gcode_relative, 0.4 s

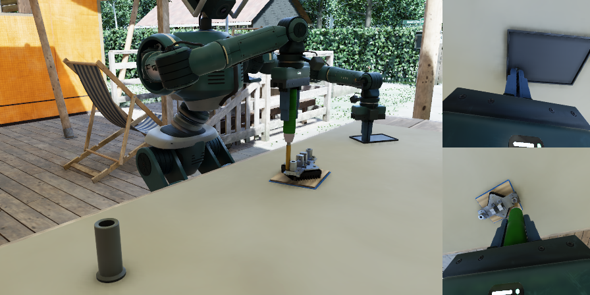R 450 -134 185, 1 -1 -100, 1 -100 1, 32. L 430 421 15, 0 0 -100, 65 76 0, 3. Base. Camera 1005 -1003 379, -65 71 -26, 74 67 -1

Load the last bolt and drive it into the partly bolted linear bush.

T1 G91 G1 X0.9 Y-0.5 Z16.6 A0.0 B0.0 C0.0 S0.0
T2 G91 G1 X-2.3 Y-12.2 Z25.3 A-2.9 B-0.3 C-7.6 S0.0
